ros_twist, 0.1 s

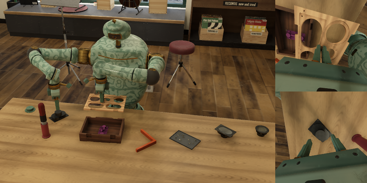R 468 -315 92, 0 0 -100, 91 42 0, 64. L 439 -41 141, -1 0 -100, -100 -9 1, 7. Base. Camera 1924 413 1089, -85 -14 -50, -17 99 1

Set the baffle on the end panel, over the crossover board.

right_twist: {linear: {x: 0.000, y: 0.000, z: 0.000}, angular: {x: 0.00, y: 0.00, z: 0.00}}
right_gripper: {position: 0.064}
left_twist: {linear: {x: 0.074, y: 0.007, z: -0.025}, angular: {x: 0.00, y: 0.00, z: 0.00}}
left_gripper: {position: 0.000}
cmd_vel: {linear: {x: 0.000, y: 0.000}, angular: {z: 0.00}}
